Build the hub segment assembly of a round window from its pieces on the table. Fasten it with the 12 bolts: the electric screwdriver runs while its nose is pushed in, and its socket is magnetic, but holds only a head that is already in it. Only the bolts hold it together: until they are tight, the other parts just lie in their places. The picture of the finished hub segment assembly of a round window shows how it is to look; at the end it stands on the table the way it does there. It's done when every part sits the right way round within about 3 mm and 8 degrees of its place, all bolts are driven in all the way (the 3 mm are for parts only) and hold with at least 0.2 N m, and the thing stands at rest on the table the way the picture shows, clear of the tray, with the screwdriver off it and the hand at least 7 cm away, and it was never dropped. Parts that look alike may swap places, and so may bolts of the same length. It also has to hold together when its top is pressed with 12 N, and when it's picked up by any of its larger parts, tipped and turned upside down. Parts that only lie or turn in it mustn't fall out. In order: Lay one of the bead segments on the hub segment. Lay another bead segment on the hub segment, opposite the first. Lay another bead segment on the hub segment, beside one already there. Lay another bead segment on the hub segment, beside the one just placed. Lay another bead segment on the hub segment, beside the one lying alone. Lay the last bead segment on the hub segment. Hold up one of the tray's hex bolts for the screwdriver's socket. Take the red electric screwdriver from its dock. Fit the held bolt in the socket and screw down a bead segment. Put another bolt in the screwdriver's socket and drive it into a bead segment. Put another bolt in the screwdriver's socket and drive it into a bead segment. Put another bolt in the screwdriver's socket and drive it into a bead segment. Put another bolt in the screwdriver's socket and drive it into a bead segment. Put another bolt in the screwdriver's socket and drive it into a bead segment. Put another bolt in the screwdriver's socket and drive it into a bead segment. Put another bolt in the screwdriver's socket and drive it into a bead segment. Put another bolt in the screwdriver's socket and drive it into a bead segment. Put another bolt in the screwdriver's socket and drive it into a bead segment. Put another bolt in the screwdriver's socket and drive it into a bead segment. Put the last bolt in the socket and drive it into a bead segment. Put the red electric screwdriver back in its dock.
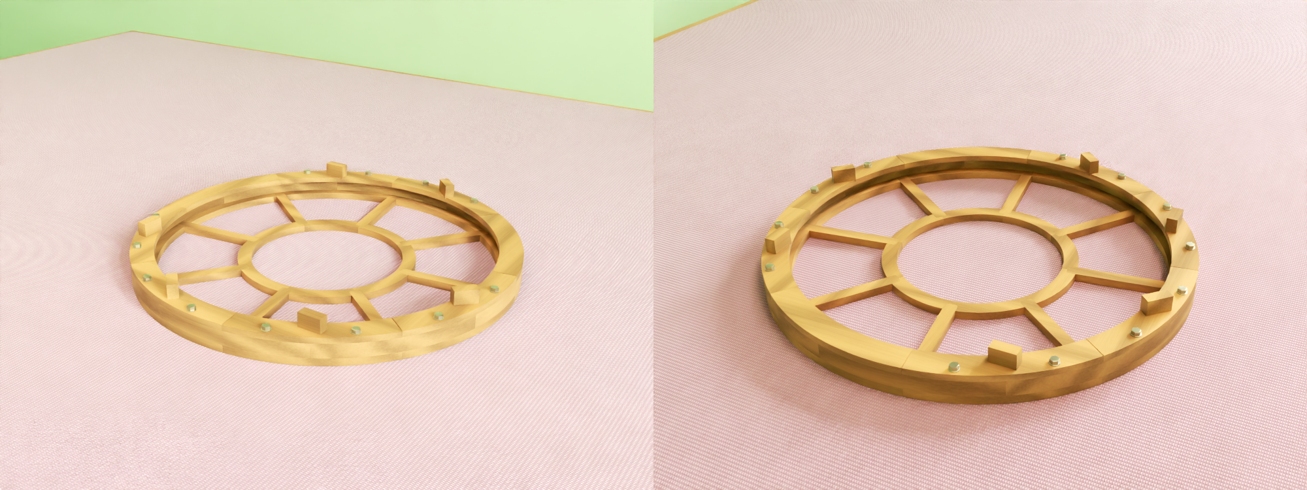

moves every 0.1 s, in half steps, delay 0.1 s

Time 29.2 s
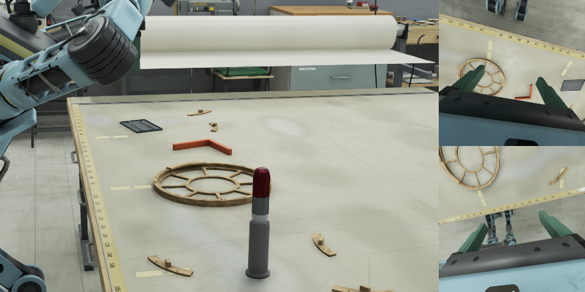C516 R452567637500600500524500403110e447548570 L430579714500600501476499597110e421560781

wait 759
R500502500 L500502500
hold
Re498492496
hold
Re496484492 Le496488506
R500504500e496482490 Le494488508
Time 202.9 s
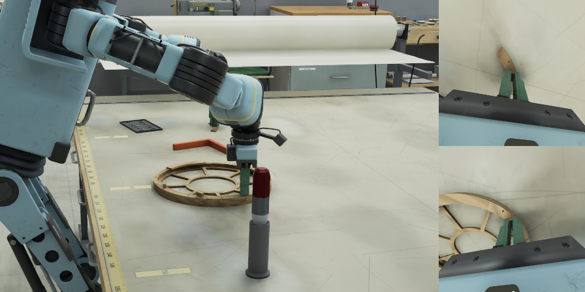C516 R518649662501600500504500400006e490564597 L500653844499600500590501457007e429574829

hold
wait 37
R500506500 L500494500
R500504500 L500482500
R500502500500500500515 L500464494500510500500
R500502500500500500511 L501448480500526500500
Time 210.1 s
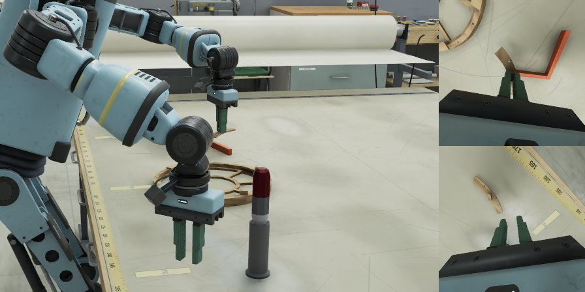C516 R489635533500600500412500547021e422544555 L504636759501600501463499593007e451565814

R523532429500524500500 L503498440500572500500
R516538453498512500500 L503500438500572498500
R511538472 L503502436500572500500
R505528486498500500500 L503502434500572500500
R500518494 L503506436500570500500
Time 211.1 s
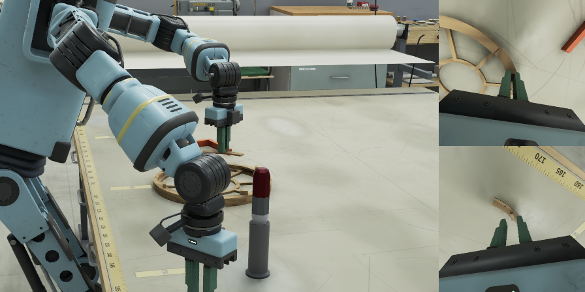C516 R494645519500600500420500560021e442549558 L506643730500600501567499574007e464568792

L500516498
hold
hold
hold
hold
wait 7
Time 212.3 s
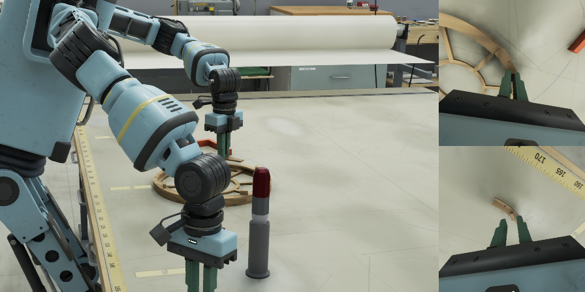C516 R494645519500600500420500560021e442549558 L506646729501600501567499574007e464570790

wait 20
R500506500 L502502498500502500500
R500514500 L502506496498502500500
R500526500 L502510494
R498534500 L502510496498500500500
R500532500 L500506498
R498522500500502500478 L498504498
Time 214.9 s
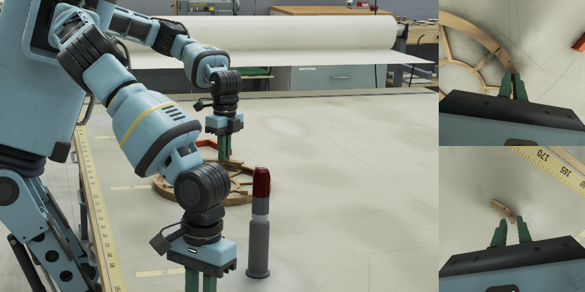C516 R494650519500600500420500560021e445551559 L506648728501600499568500574007e464571789

R500510500 L498502496
R500504500500500500500 L498500494
L498502494
L500504496
L500506500
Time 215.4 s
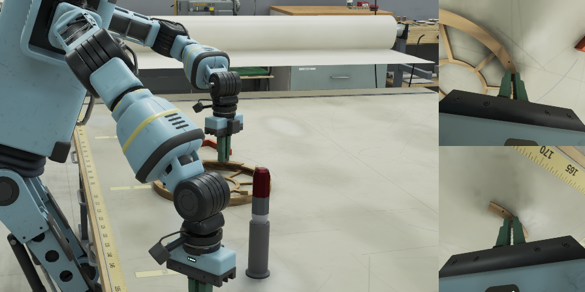C516 R494653519500600500420500560006e448552560 L506648727501600499568500574007e464571788

L500506500
hold
hold
hold
hold
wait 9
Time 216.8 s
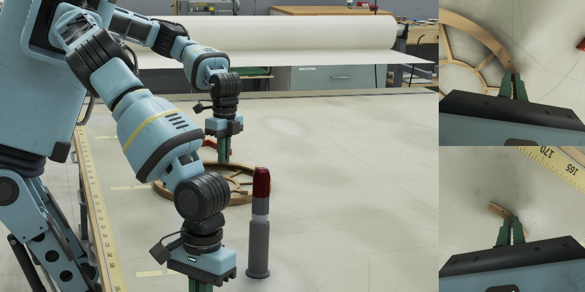C516 R494653519500600500420500560006e448552560 L506649727500600499568500574007e464572788

hold
hold
hold
hold
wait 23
R500494500
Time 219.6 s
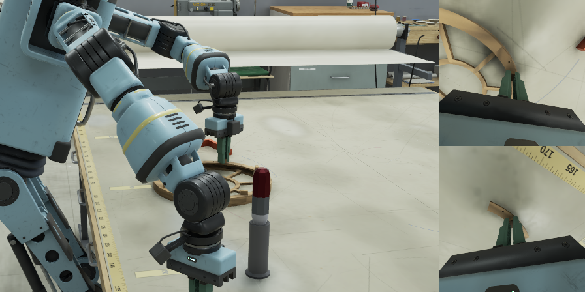C516 R494653519500600500420500560006e448552560 L506649727500600499568500574007e464572788

R500486500 L500502500500500500514
R500476502 L500500500500500500511
R500470502
R500460502 L500490502
R500452502 L500476504498500498512
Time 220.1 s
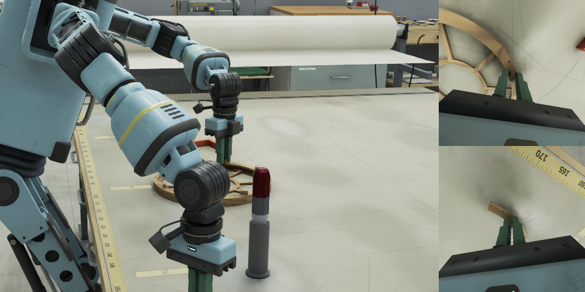C516 R494648519500600500420500560006e444550559 L506649727500600500568500574018e464572788

R500448500 L495456514500494498500
R500448500 L487440525500484500500
R500450500 L476436547500470502500
R502452500 L467444567500460502500
R500456500 L465456579500454502500
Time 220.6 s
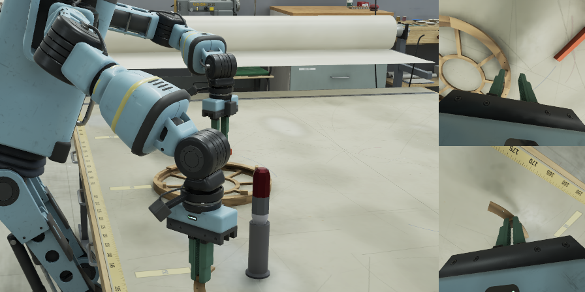C516 R494634519500600500420500560006e435546557 L502635735501600499555500583030e462565797

R500464500 L464464585502450502500
R500474500 L462466585502448502500
R500482502 L462466585500450502500
R500486500 L465468581500454502500
R500488500 L465472575502460502500
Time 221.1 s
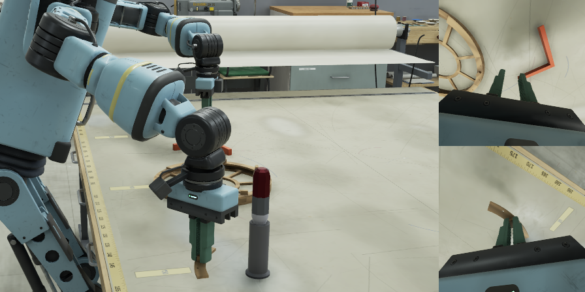C516 R494626519500600500420500560006e431545556 L492625757501600500512500599030e449560817

R500492500 L469476561502468502500
L478482547500476500500
L485488531500486500500
L489492522500492502500e485488513
L496496512
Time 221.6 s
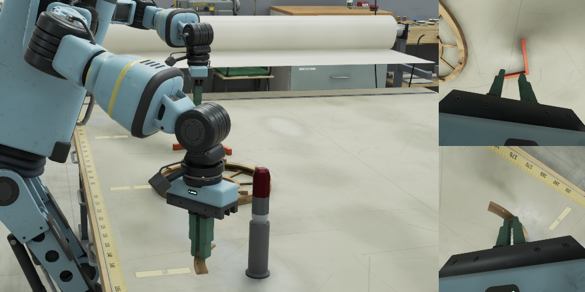C516 R494624519500600500420500560006e431544556 L486620770500600501489499599030e437557829

hold
hold
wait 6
B497504500
B491511500
B484519500
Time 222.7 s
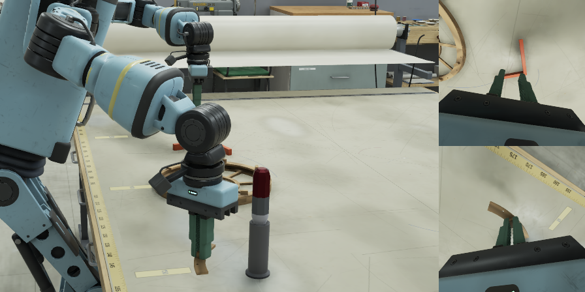C516 R493625519500600500420500560006e430545556 L485620771499600501488499599030e436555830

B478526500
R496496502 B475530500
B475531500
B477528500
B481523500
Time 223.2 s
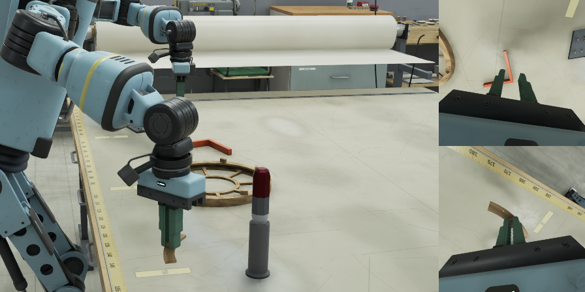C516 R479624530500600500420500560006e416545567 L471620782500600501488499599030e422555840

B487516500
B494507500
hold
hold
hold
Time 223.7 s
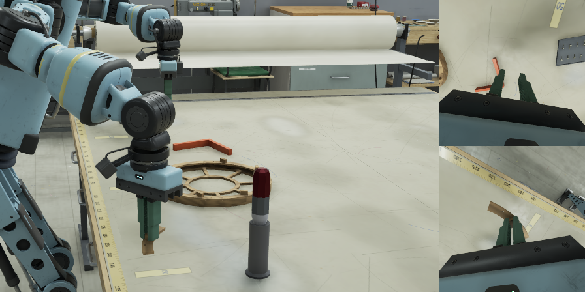C516 R471624536500600500420500560006e408545572 L463620788500600500488500599030e414555846

hold
hold
hold
hold
hold
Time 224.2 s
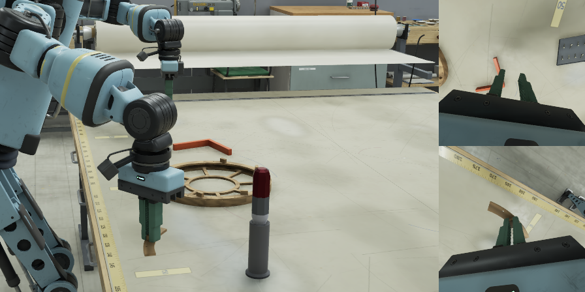C516 R472625535500600500420500560006e409545572 L463620787500600501488499599030e415555845

hold
hold
hold
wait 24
R500500508 L498502504500496500480
R499502522 L496504510500486500500
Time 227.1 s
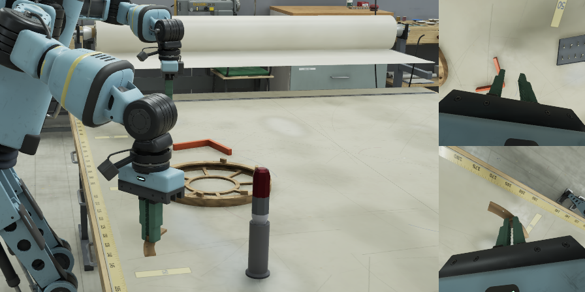C516 R472625535500600500420500560006e409545572 L463620787500600501488499599030e415555846

R498504546 L491508520500472500500
R495504576 L487512529500454500500
R494504596500502500500 L485516535500442500500
R496506604e470492499 L484516539500436500500
R496508604 L484514537500434500500
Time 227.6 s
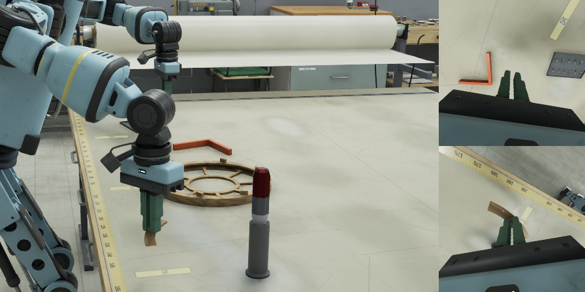C516 R471626550500600500420500560006e402542572 L461622793500600501457499590009e409557849

R494508604502502500500 L487514535500432500500
R492508606 L485516535500432500500
R493506608e500500500 L485512535500432500500
R495506608500502500500 L485512533500432500500
R496506606 L487512533502430500500
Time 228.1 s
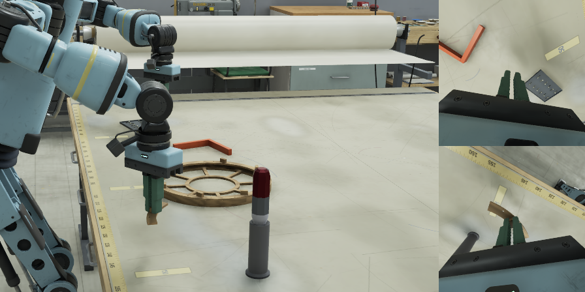C516 R469628579500600500421500561006e399540572 L457626803499600500412499548009e400558853

R496508604502502500500 L487512533502430500500
R494510606502502500500e532514501 L487514533500432500500e474498511
R494512606 L487514533500432500500
R495510608500502500500 L487512533500432500500
R495510608 L487512531500432500500
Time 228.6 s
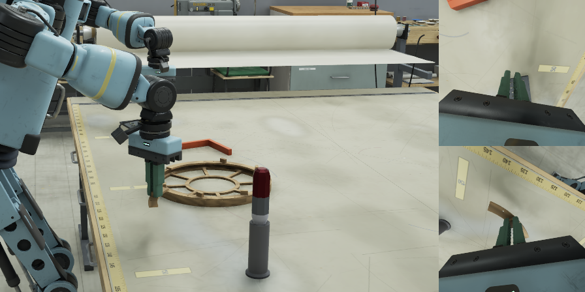C516 R468630607500600500422500563006e407543572 L453630812499600501401499486009e392559856

R496508606500502500500 L487514531500432500500
R494508606 L485514531500432500500
R492506606500502500500 L487512529500432500500
R493506608 L487512531500432500500
R493504608502502500500 L487514531500432500500
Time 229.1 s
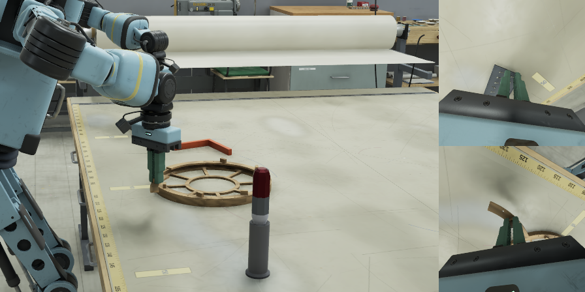C516 R466632636500600499423501564006e426549576 L449633820499600500429500430009e385560858

R494506606e596532552 L485516533500432500500e478494505
R493506608500502500500 L487514533500432500500
R493504608500504500500 L485514535502432500500
R492504606 L485516533500432500500
R496508604 L485518535500432500500
